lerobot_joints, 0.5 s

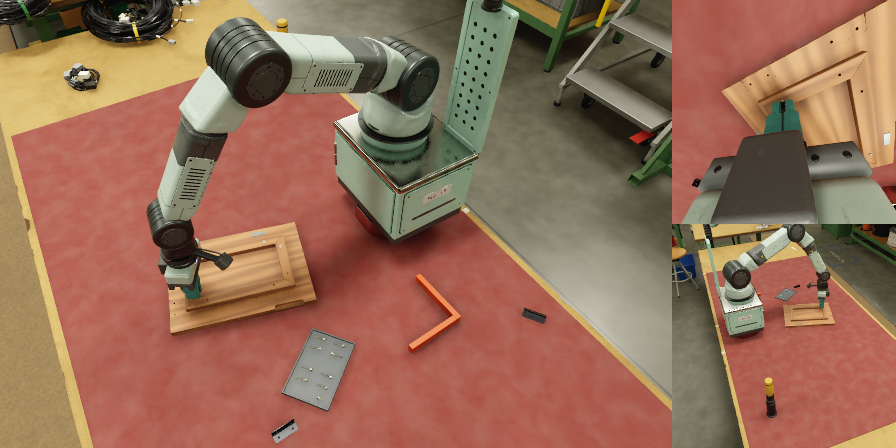R joints -10 59 -10 94 15 26 24, 519 -6 804, 3 -3 -100, -52 -85 1, 6. Camera 552 655 1690, -33 -57 -76, -86 51 -1
{"j1.pos": -10.4, "j2.pos": 59.3, "j3.pos": -9.9, "j4.pos": 94.0, "j5.pos": 15.0, "j6.pos": 26.5, "j7.pos": 23.7, "grip.pos": 6}

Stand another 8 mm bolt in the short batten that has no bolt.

{"j1.pos": -10.4, "j2.pos": 59.7, "j3.pos": -9.8, "j4.pos": 93.7, "j5.pos": 15.0, "j6.pos": 26.4, "j7.pos": 23.7, "grip.pos": 0}
